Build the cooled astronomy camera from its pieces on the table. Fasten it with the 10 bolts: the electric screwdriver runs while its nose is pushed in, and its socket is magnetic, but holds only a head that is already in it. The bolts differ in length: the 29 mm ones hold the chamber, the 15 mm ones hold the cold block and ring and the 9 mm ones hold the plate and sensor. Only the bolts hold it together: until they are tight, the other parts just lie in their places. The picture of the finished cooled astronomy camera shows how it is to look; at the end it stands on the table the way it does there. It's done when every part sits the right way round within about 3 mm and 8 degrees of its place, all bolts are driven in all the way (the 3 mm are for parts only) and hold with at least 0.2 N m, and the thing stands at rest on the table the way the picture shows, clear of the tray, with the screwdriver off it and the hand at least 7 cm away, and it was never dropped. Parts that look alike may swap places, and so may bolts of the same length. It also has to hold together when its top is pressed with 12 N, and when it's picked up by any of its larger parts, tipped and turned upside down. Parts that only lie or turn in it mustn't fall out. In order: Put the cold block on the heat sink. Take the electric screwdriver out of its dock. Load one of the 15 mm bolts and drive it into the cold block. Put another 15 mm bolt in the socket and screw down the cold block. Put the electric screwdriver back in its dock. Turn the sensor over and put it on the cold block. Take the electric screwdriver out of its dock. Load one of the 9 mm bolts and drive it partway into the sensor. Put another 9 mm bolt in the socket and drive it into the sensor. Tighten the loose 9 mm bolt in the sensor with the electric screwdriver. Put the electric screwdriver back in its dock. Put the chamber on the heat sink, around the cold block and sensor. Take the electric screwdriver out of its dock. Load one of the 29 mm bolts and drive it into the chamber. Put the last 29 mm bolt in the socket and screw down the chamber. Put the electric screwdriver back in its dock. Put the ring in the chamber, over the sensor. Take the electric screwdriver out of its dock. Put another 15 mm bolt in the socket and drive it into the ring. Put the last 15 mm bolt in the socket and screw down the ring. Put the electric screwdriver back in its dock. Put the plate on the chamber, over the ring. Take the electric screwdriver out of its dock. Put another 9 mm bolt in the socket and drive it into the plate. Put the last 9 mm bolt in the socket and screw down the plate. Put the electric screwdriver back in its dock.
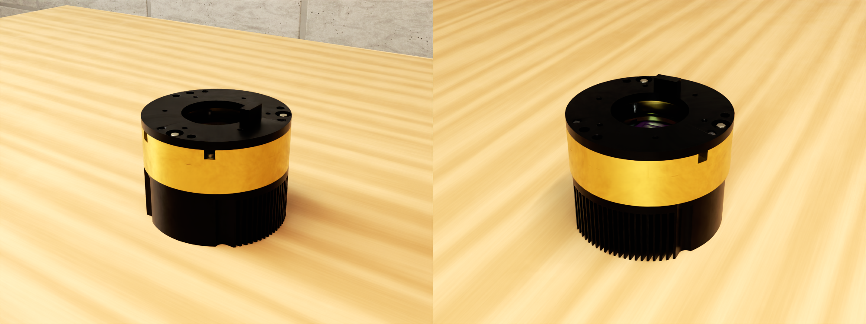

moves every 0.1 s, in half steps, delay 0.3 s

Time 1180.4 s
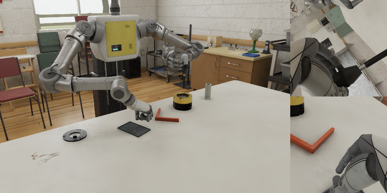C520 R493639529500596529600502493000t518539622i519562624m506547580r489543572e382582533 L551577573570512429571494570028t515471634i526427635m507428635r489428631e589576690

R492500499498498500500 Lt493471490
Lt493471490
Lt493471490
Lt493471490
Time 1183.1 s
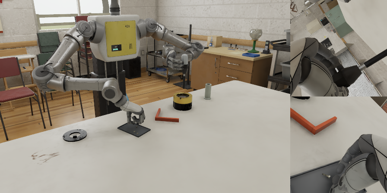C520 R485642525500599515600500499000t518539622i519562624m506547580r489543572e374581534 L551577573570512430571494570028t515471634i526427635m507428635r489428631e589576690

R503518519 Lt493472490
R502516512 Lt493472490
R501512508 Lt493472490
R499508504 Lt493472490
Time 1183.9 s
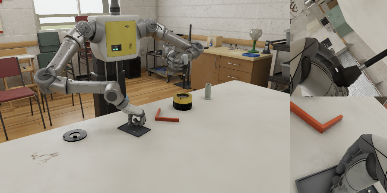C520 R486647529500599515600500499000t518538622i519562624m506547580r489543572e375585537 L551577573570512430571494570028t515471634i526427635m507428635r489428631e589576690

Lt494472490
Lt494472490
Lt494472490
Lt494472490
R498500502 Lt494472490r500505499
Lt494472490
R498502502t500501500i500498500 Lt494472490
Rt501504500i500495500 Lt494472490i498515495r500506498
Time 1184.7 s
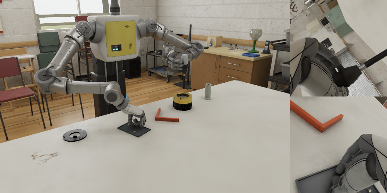C520 R486648530500599515600500499000t518538622i519562624m506547580r489543572e375585537 L551577573570512430571494570028t515471634i526427635m507428635r489429631e589576690

R500500502 Lt494472490
Rt501504500i500496500 Lt494472490
Rt500504500i500496500 Lt494472490
Rt500499500i500500501 Lt494472490
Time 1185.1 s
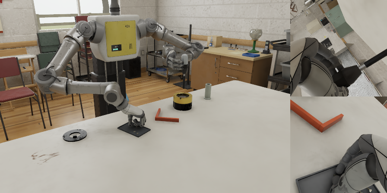C520 R486648530500599515600500499000t518541622i519560623m506547580r489543572e375586537 L551577573570512430571494570028t515471634i526427635m507428635r489429631e589576690

Rt500503499i500497499m500500499r500500499 Lt494472490
Rt500504498i501496498m500500497r500500497 Lt494472490
R498502502m500500496 Lt494471490
Rt500504499r500500497 Lt494471490
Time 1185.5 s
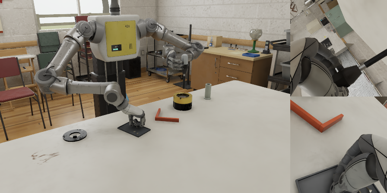C520 R486648530500599515600500499000t518543622i520557624m506547580r489543572e375586537 L551577573570512430571494570028t515471634i526427635m507428635r489429631e589576690

R498500502t500504499m500500497r500500497 Lt494472490
Rt500504499m500500497r500500497 Lt494472490
Rr500501497 Lt494471490
Lt494471490
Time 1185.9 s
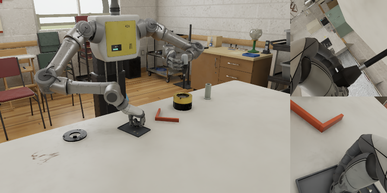C520 R486648530500599515600500499000t519544622i520556623m507547576r489543568e375586537 L551577573570512430571494570028t515471634i526427635m507428635r489429631e589576690

Rm500501499 Lt494471490
Lt494472490
Lt494472490
Lt494472490
Lt494471491
Lt494471491
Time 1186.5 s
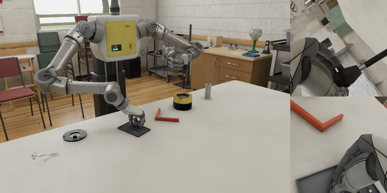C520 R486648530500599515600500499000t519544622i520556623m507548573r489544565e375586537 L551577573570512430571494570028t515471634i526427635m507428635r489429631e589576690

Rr500501499 Lt494471490m499508497
Lt494471490r500505499
R498496502 Lt494471490
R498490502 Lt494471490
R500482502t501505498m500500499 Lt494471490
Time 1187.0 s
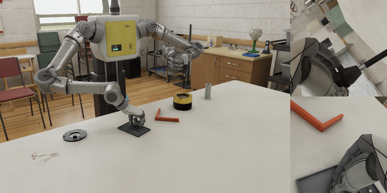C520 R486648530500599515600500499000t519544622i520556623m507548573r489545564e375586537 L551577573570512430571494570027t515472634i525428634m506428635r489429631e589576690

R500478502500496500500t501506497i501495498m500500498r500500499 Lt494471490
R498478502500488500500t501507497r500500498 Lt494471490
R498482500500480500500t501508497i501494497m500500497 Lt494471490
R496486497500474500500t501508497r499501498 Lt494471490
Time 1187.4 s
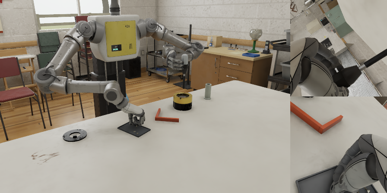C520 R485645530500599515600500500000t519544622i520556623m507548572r489545564e375584536 L551577573570512430571494570028t515472634i525428634m506428635r489429631e589576690

R494492497500468500500m500501498 Lt494471490
R494496499500464500500 Lt494471490
R496498499500464500500r500500499 Lt494471490
R496498497500464500500m500500499 Lt494471490
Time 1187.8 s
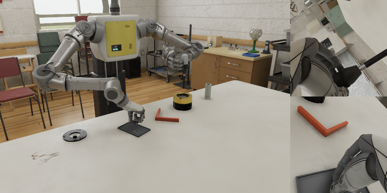C520 R485643529498599514599500515000t519544622i520556623m507548569r489546561e376580533 L551577573570512430571494570028t515472634i525428634m506428635r489429631e589576690

R496498497500464502500 Lt494471490
R496498499500464502500 Lt494471490m500507498
R496496499500464500500 Lt494471490
R494496499502462500500 Lt494471490
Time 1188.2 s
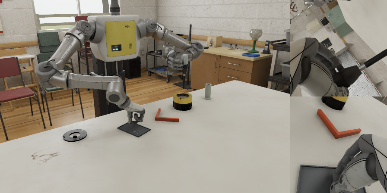C520 R484643528495599513591500541000t519544622i520555623m507549568r489546560e381575529 L551577573570512430571494570028t515472634i525428634m506428635r489429631e589576690

R494496497502462500500 Lt494471490m500507497
R496498497500464502500 Lt494471490r500506498
R494498499500464502500 Lt494471490
R494498499500464500500 Lt494471490
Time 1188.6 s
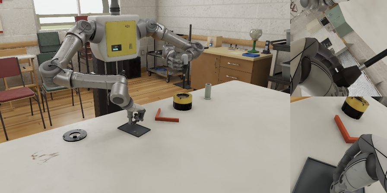C520 R483643528491599511574499567000t519545622i520555623m507549568r489546560e389573525 L551577573570512430571494570028t515472634i525428634m507428635r489429631e589576690

R494498497500464500500 Lt494471490r500505499
R494498497500464502500 Lt494471490
R494498497498464502500e542490490 Lt494471490
R494498499498462502500i500495498 Lt494471490e503496494
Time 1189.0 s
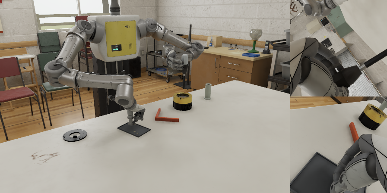C520 R482643527489599508554499584000t519545622i520555623m507549568r489546560e396572524 L551577573570512430571494570028t515472634i525428634m507428634r489429631e589576690

R496498501500466500500 Lt494471490r500506498
R496502501500472500500 Lt494471490
R496508501500478502500 Lt494471490
R498512502500486502500 Lt494471490r500505498
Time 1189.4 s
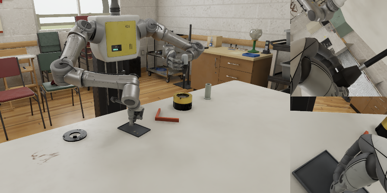C520 R481643526487599504530500596000t519545622i520555623m507549567r489546560e403571523 L551577573570512430571494570028t515472634i525428634m507428634r489429631e589575690

R498514502500494500500 Lt494471490
R498516502t502508496 Lt495470490
R498514502 Lt495471490r500504499
R498510502 Lt495471490
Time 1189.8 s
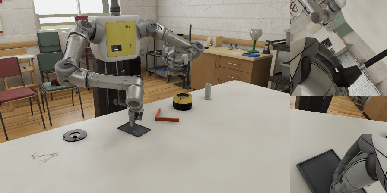C520 R481645526486599503519500598000t519545622i520555623m507549567r489546560e406571523 L551577573570512430571494570028t515472634i525428634m507428634r489429631e589575690

R498504500 Lt495471490
Lt495471490
Lt495471490
Lt495471490
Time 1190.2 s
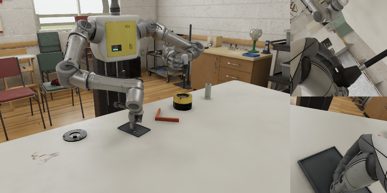C520 R480648526486599503519500598000t519545622i520555623m507549567r489546560e407573523 L551577573570512430571494570028t515472634i525428634m507428634r489429631e589575690

Lt495471490
Lt495471490
Lt495471490
Lt495471490
Lt495470490
Lt495470490
Lt495470490
Lt495471490m499507498
Lt495471490
Lt495470490
Rt501504498i501498499 Lt495470490
Rt500500501i500499500 Lt495470490
Rt500499500i500501500 Lt495471490m500507498
Lt495471490
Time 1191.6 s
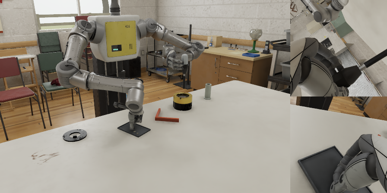C520 R480648526487599503519500598000t519545622i520555623m507549567r489546560e407573524 L551577573570512430571494570028t515471634i525428634m506428635r489429631e589575690

Rt500498500i500502500 Lt495471490
Rt500498500 Lt495470490
Rt499495500i499506500m500499505r500498505 Lt495470490
Rr501497507 Lt495470490
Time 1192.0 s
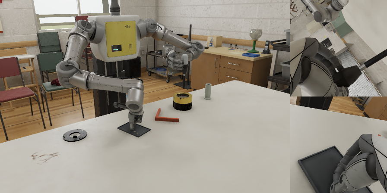C520 R480648526487599503519500598000t519544622i520556623m507549567r489546560e407573524 L551577573570512430571494570028t515471634i525428634m507428635r489429631e589575690

Ri499504500m500499508r501498508 Lt495471490
Rm500500505r500499506 Lt495471490
Rm500501504r500500504 Lt495471490
Rm500500502 Lt495470490
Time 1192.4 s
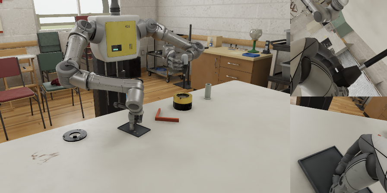C520 R480648526486599503519500598000t518539623i519562623m507547573r489543567e407573524 L551577573570512430571494570028t515471634i525428634m507428635r489429631e589575690

Rm500500502 Lt495470490
R498498502m500500502 Lt495470490
R498494502m500500502 Lt495470490
R498490502m500500502 Lt495470490
R498484502498502502500m500500502 Lt495470490
R500480502495504505500 Lt495470490
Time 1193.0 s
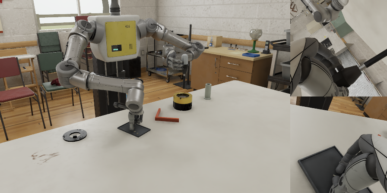C520 R480648526486599503519500598000t518539623i519563624m507547578r489543571e407573523 L551577573570512430571494570028t515471634i525428634m507428635r489429631e589575690

R501480504492512511500 Lt495470490
R501484504487522520500 Lt495470490
R501488504480532527500 Lt495470490
R501494504475542533500 Lt495470490
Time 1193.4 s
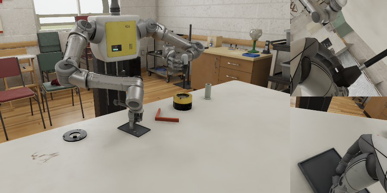C520 R480645526485599501520502598000t518539623i519563624m507547579r489543571e406572523 L551577573570512430571494570028t515471634i525428634m507428635r489429631e589575690

R503498505470548534500 Lt495470490
R501500504469552532500e519486495 Lt495470490
R500500502469554528500 Lt495470489
R500500502468556523500 Lt495470489
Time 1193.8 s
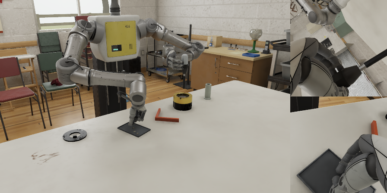C520 R480643526466594494539521590000t518539623i519563624m507547580r489543571e408569522 L551577573570512430571494570028t515471634i525428634m507428635r489429631e589575690

R500500502467558519500 Lt495470490
R498500500466558513500 Lt495471490
R496500499466558509500t500501500i500499500 Lt495471490
R494500501469560507500 Lt495470490
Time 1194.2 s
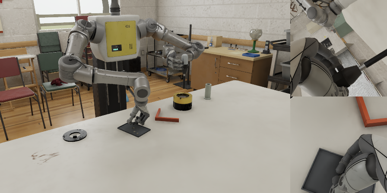C520 R479643526443582492562550561000t518539623i519563624m507547580r489543571e411566521 L551577573570512430571494570027t515471634i525428634m507428635r489429631e589575690

R494498499469562501500 Lt495470490
R494498499468562497500 Lt495470490
R494498499469562493500 Lt495470490
R494498501471560489500 Lt495470490
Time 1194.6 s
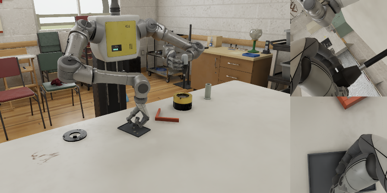C520 R479643526434575502575566510000t518539623i519562624m507547580r489543571e407568521 L551577573570512430571494570027t515471634i525427634m507428635r489429631e589575690

R492496499472560486500 Lt495470489
R492496501472560484500 Lt495470489
R490498500475560480500 Lt495470489
R490498500475560476500 Lt495471490
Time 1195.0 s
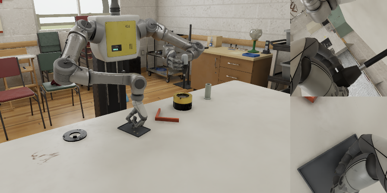C520 R478643526442580514572558462000t518540623i519562624m507547580r489543571e401571523 L551577573570512430571494570028t515471634i525427634m507428635r489429631e589575690

R490498502476560474500 Lt495471490
R489498504478558470500e463536527 Lt495471490
R490498502479556466500 Lt495471490
R488498502481554465500 Lt495471490
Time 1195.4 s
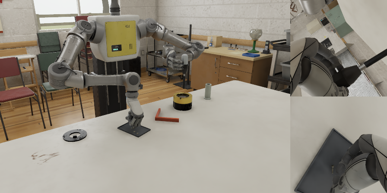C520 R478643526464591519553537424000t518540623i519562624m507547580r489543571e392579528 L551577573570512430571494570027t515471634i525427634m507428635r489429631e589575690

R487500506481554463500 Lt495471490
R487500506482554461500 Lt495471490
R489502506484550461500 Lt495471490
R489502506488544462500e472544550 Lt495471490
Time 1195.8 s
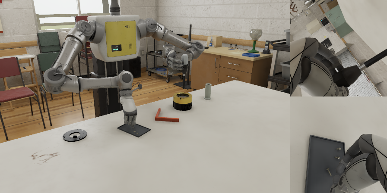C520 R477642526495599514523515404000t518540623i519562624m507547580r489543571e383588536 L551577573570512429571494570027t515471634i525427634m507428635r489429631e589575690

R491502507489534468500 Lt495471490
R495502505491524478500 Lt495471490
R497504504496514487500 Lt495471490
Lt495471490
